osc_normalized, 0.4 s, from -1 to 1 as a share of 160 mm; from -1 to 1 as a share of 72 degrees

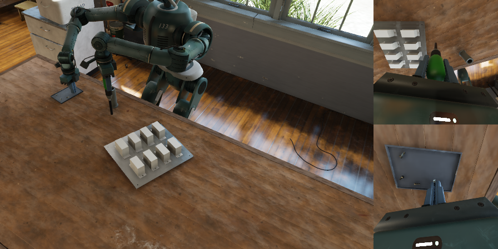R 459 -309 24, 0 0 -100, -93 -37 0, 2. L 503 90 286, 0 0 -100, -42 -91 0, 35. Base. Camera 1138 1023 1091, -58 -44 -68, -65 76 5

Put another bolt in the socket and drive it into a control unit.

[0.039, 0.310, 0.126, 0.152, -0.005, 0.290, 1.00, 0.000, 0.000, 0.000, 0.000, 0.000, 0.000, 1.00, 0.000, 0.000, 0.000]
